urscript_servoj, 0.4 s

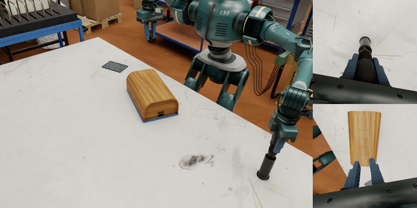R joints 130 27 -112 88 -55 90 -22, 462 -119 1136, 0 0 -100, 97 -25 0, 22. L joints 97 57 -108 51 -79 83 118, 528 535 928, 0 0 -100, 82 58 0, 31. Torso joints 379. Base. Camera 1293 617 1586, -61 -51 -60, -65 76 1
servoj([2.2727, 0.4695, -1.9595, 1.5338, -0.9582, 1.5764, -0.3809]) # right
rq_move(205) # right
servoj([1.6953, 0.9959, -1.8936, 0.8977, -1.3800, 1.4415, 2.0680]) # left
rq_move(183) # left
set_torso([0.379])
set_base([0.000, 0.000, 0.0000])

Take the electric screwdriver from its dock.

servoj([2.2768, 0.6148, -2.1135, 1.8161, -1.0420, 1.3738, 0.0656]) # right
rq_move(215) # right
servoj([1.8203, 0.9877, -1.8730, 0.8815, -1.4053, 1.5828, 2.0641]) # left
rq_move(255) # left
set_torso([0.380])
set_base([0.000, 0.000, -0.0004])
